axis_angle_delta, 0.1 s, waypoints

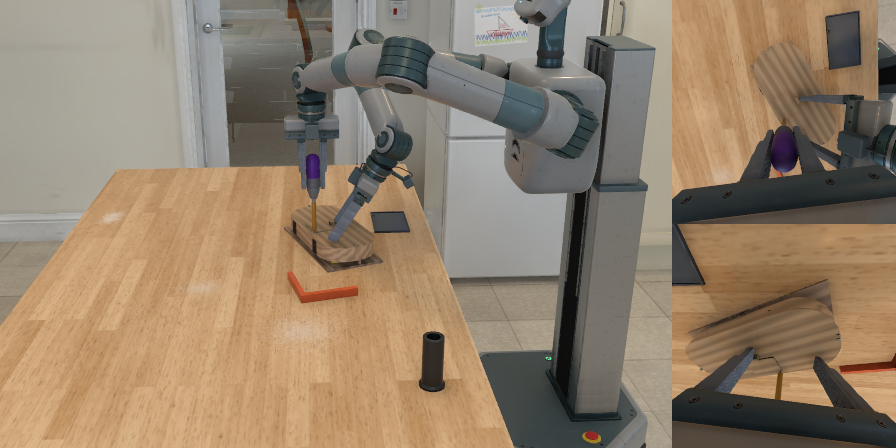R 581 90 831, 52 -8 -85, 16 99 0, 110. L 639 80 945, 0 -1 -100, -100 0 0, 34. Base. Camera 645 1947 1562, -3 -93 -36, -100 4 -1

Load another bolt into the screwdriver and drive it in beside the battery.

right position: 0.0 0.0 0.0; rotation: 0.98 0.19 -0.02 0.4; gripper: 11.0
left position: -0.3 0.1 0.0; rotation: 0.17 -0.84 -0.52 0.5; gripper: 2.4
base: 0.0 0.0 0.0
